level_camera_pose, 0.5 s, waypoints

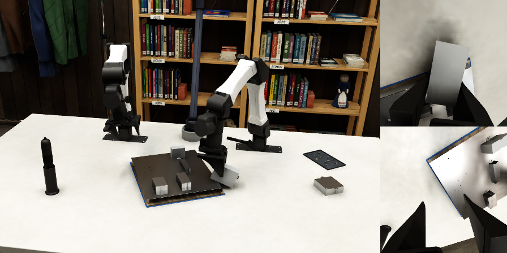R -221 641 1395, 23 97 -9, 97 -22 2, 75. L 130 739 1296, -8 98 -16, -19 -18 -97, 47. Camera 791, 1 40 92, 100 -2 0
R445660599523597491597478502075 L532685574492598484481482403047

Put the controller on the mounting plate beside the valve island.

R445660599523597491597477502075 L533682574491598484481483403033
